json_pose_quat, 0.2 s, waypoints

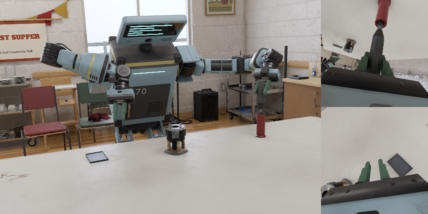R 511 -235 937, 58 -24 -78, -40 -91 -2, 23. L 516 441 983, 39 -60 -70, 84 55 -1, 32. Base. Camera 1865 -479 1247, -94 29 -20, 31 95 -5
{"right": {"position": [0.511, -0.235, 0.937], "rotation": [0.058, 0.922, -0.198, 0.328], "gripper": 0.023}, "left": {"position": [0.516, 0.441, 0.983], "rotation": [0.338, 0.438, 0.811, -0.187], "gripper": 0.032}, "base": [0.000, 0.000, 0.000]}

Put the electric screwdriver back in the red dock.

{"right": {"rotation": [0.056, 0.922, -0.200, 0.326]}, "left": {"position": [0.516, 0.442, 0.964], "rotation": [0.339, 0.438, 0.812, -0.187], "gripper": 0.000}}
